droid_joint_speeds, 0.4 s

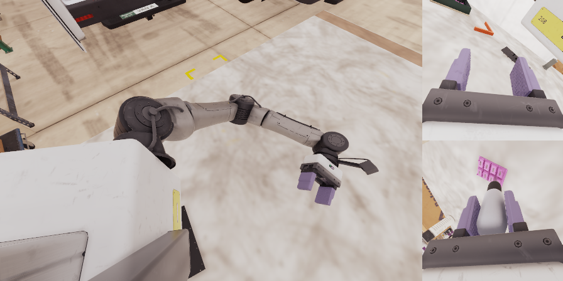R joints 76 100 -79 74 64 -71 -48, 302 -872 935, 6 -54 -84, -45 74 -51, 35. L joints 53 29 -56 86 146 -86 119, 461 58 923, -65 -76 0, -72 61 34, 60. Torso joints 221. Base. Camera 167 60 1348, 5 42 -91, 99 -12 0

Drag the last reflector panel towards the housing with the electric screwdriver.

[0.03, 0.27, -0.07, 0.57, -0.04, -0.10, 0.30, 0.86, 0.01, 0.00, 0.00, 0.01, 0.01, 0.00, 0.01, 0.36, -0.006, 0.000, 0.000, 0.000]
